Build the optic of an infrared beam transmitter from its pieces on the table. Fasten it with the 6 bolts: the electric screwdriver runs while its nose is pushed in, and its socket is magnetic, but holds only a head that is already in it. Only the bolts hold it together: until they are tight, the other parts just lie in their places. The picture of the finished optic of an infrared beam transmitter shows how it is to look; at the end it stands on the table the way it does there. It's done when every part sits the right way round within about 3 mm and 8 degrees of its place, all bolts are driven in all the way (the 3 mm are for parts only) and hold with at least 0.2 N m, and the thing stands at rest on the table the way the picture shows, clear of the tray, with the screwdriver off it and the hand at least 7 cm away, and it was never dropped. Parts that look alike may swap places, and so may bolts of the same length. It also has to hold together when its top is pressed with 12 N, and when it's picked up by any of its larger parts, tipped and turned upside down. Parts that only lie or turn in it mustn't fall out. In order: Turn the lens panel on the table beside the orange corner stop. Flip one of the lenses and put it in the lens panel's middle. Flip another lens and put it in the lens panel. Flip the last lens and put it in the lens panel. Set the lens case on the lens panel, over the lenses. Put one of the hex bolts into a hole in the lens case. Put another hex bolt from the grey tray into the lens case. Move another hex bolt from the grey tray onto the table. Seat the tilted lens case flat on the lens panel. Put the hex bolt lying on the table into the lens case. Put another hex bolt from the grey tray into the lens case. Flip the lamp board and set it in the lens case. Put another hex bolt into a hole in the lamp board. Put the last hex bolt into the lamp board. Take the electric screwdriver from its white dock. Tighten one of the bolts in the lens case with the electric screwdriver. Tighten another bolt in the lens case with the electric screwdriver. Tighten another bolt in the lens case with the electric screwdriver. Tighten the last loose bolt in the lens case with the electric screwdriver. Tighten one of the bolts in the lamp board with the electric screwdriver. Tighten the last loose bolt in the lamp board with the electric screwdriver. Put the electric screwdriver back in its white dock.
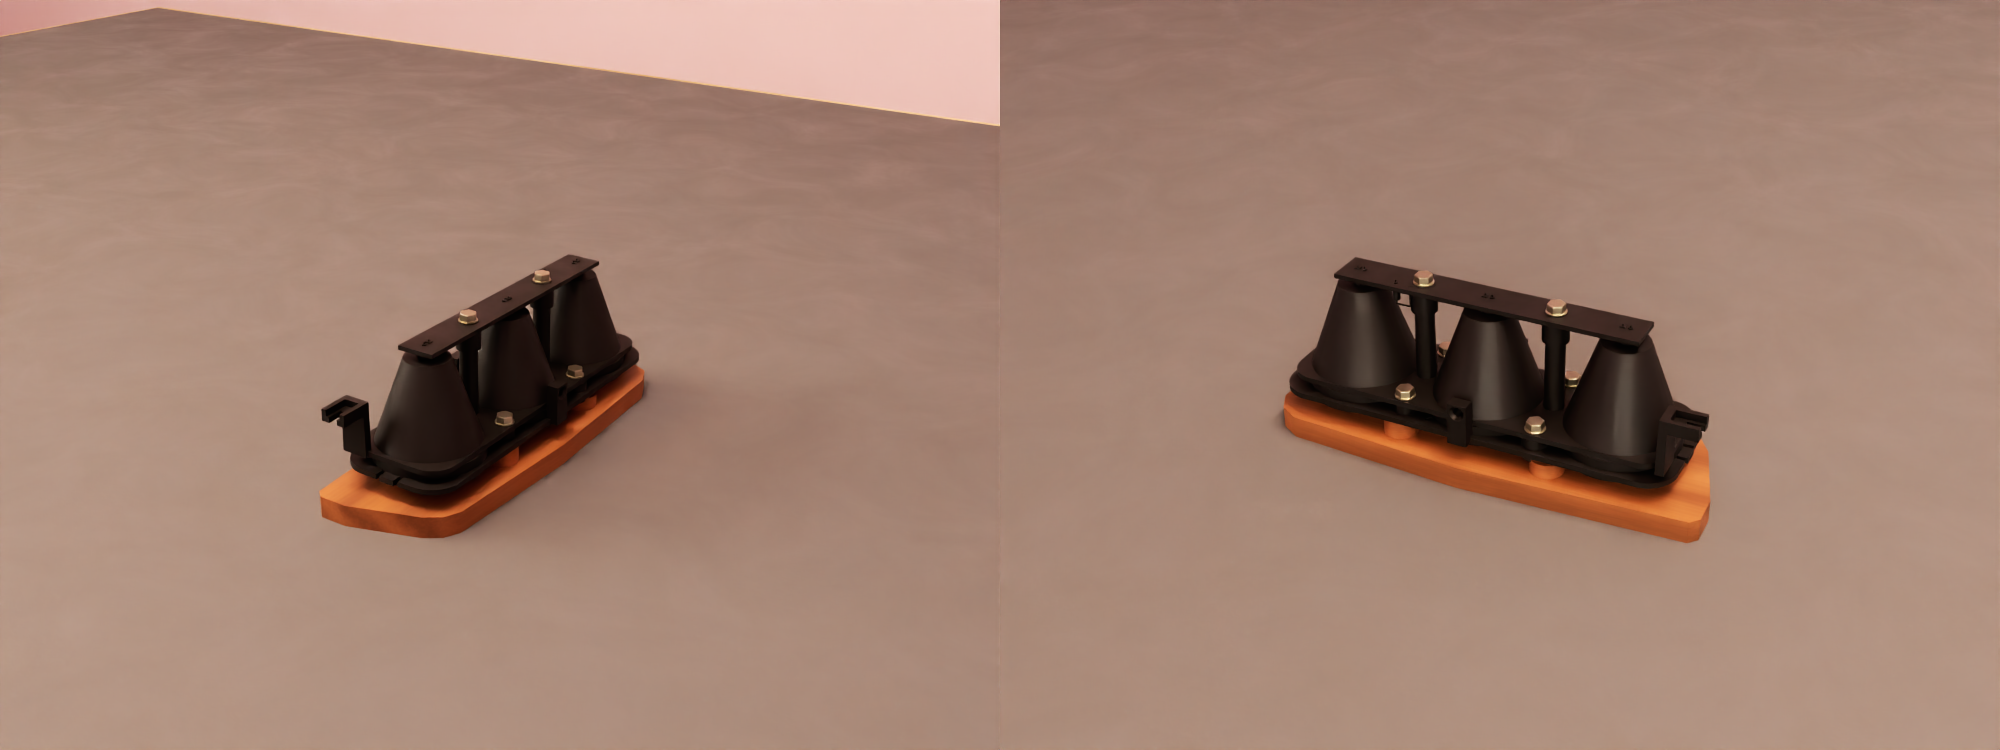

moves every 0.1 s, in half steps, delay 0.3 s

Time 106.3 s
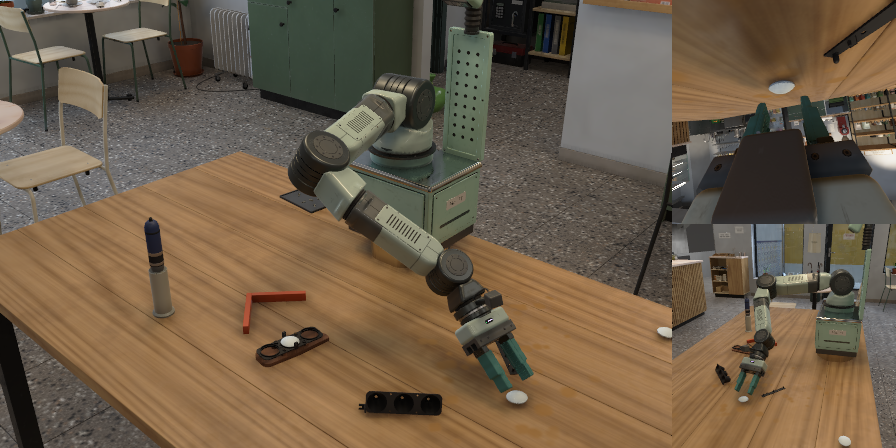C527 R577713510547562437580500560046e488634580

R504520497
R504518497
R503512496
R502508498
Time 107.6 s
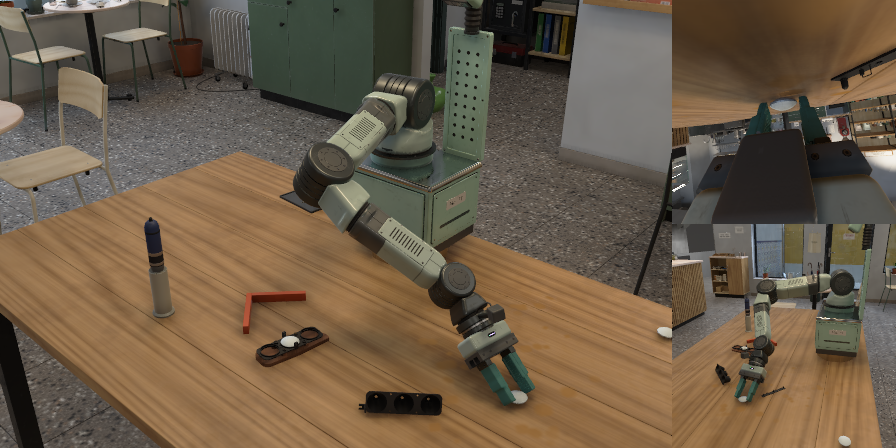C527 R578719508547562437580500560042e490640580

hold
R500500500500500500497
hold
hold
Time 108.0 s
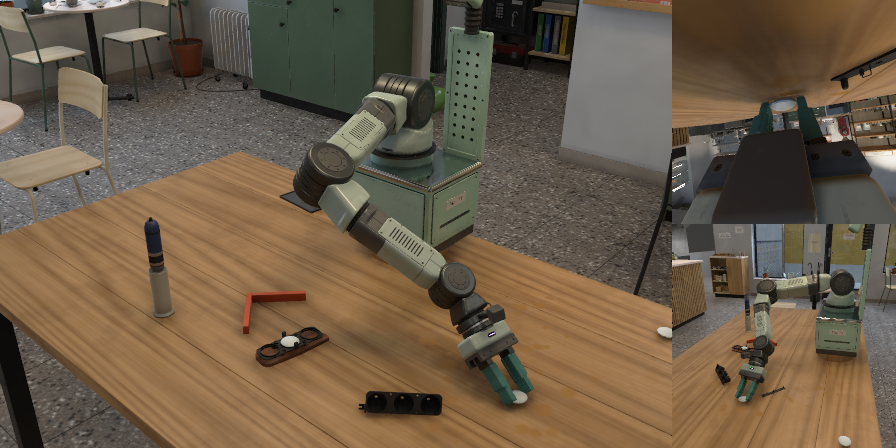C527 R578719508547562437580500560036e490640580

R500500500500500500496
R500500500500500500508
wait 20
R500498500506498503500
R500494500511498508500
R498482502514496516500
R491470505517494522500
R479458509512484530500
R464448513505474537500
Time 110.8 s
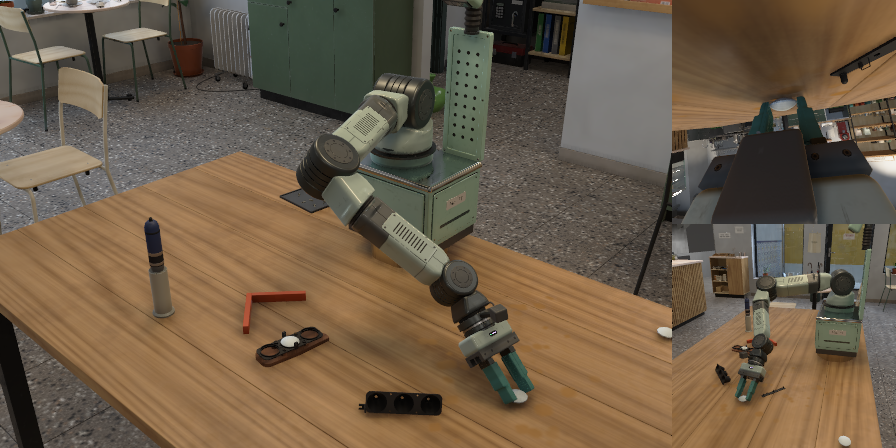C527 R578719508545566441580500561036e493635578

R447450521496460544500
R436454526492450547500
R427466531489442549500
R425476532489438551500
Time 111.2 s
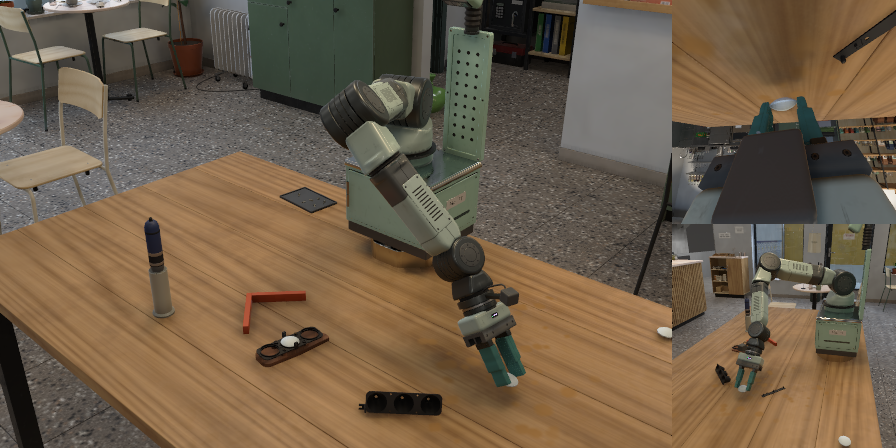C527 R574711510538577449572510569036e506608574

R423486532491436549500
R423492532494436548500
R421496532494434548500
R421500534496432546500
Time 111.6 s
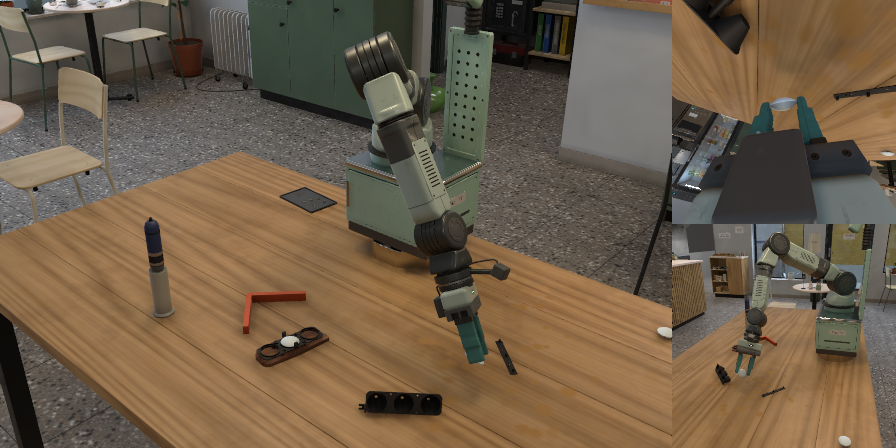C527 R558703517527586457526537589036e516586579

R421504532498432544500
R421506532500434542500
R421512534502432543500
R421516532505430541500
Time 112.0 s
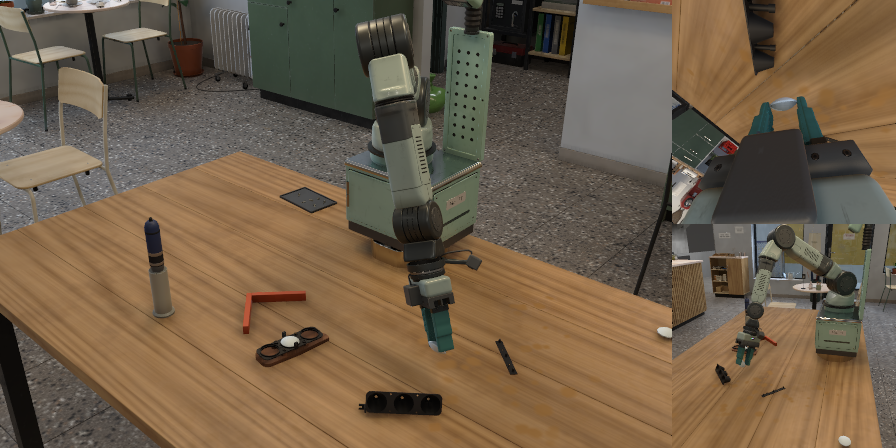C527 R542702523517591463470540587036e520578583

R421524530507430539500
R423530530507434535500
R436538526506444529500
R447544521503454525500
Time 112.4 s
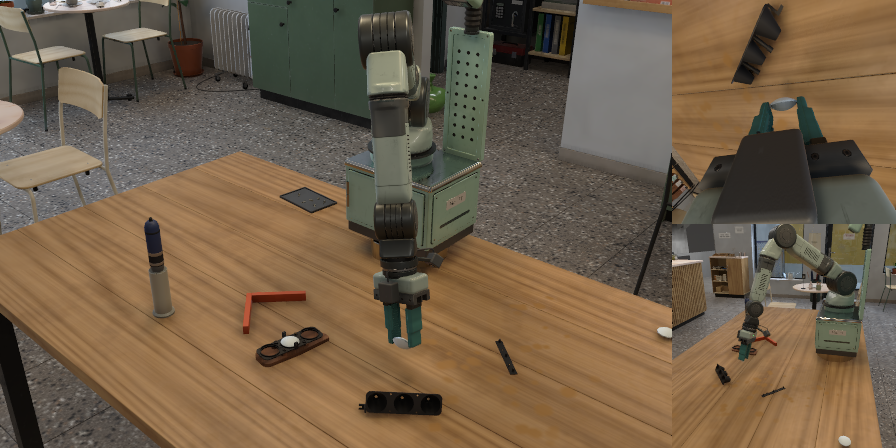C527 R525705530506595470423523559036e521576584

R464544513491468521500
R477540507478480517500
R490528503464492513500e556532473
R496518499456498512500
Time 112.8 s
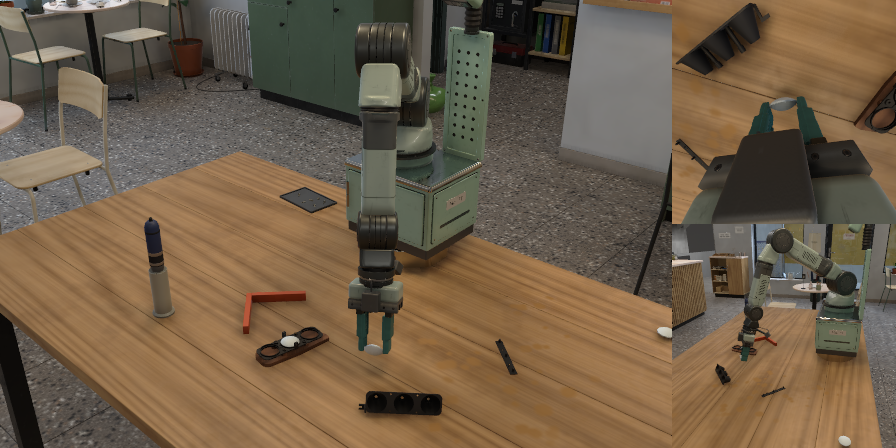C527 R513713534497596474403504526036e519580582

R498508498460500509500
R498504500469500508500
R498502500483500504500
hold
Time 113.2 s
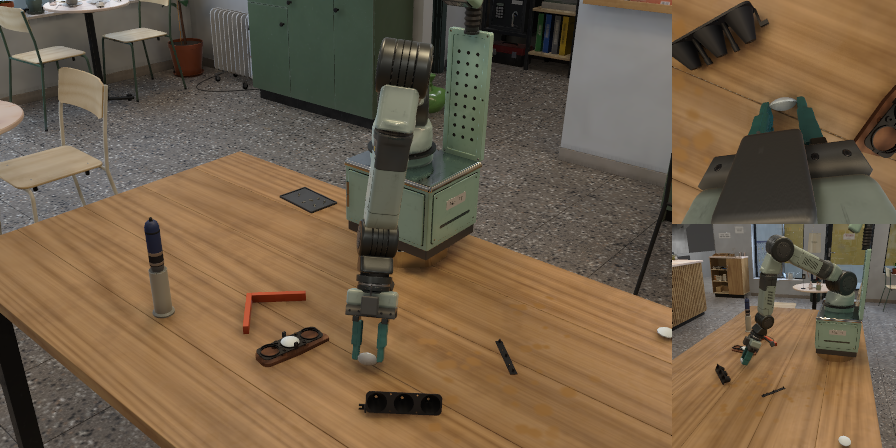C527 R511718535490586450402500519036e528587577

hold
hold
hold
hold
hold
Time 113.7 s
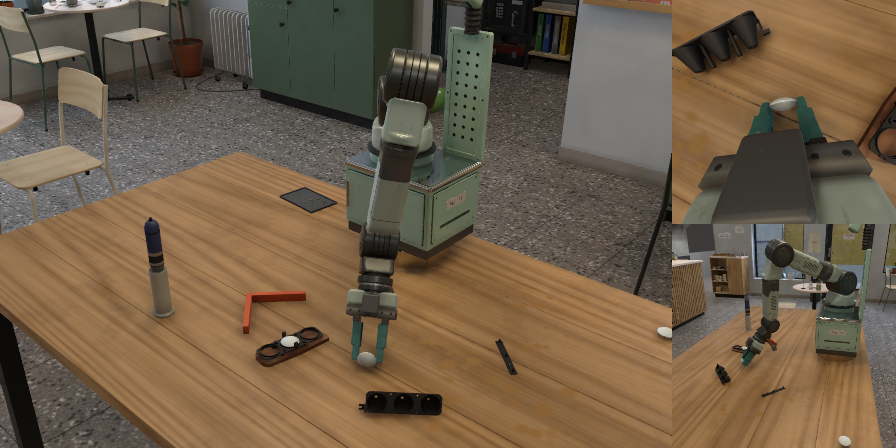C527 R510719535488580442402500519036e532591574

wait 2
R500502500
hold
R500502500
R500502500
R500504500
R500504502
R501504506
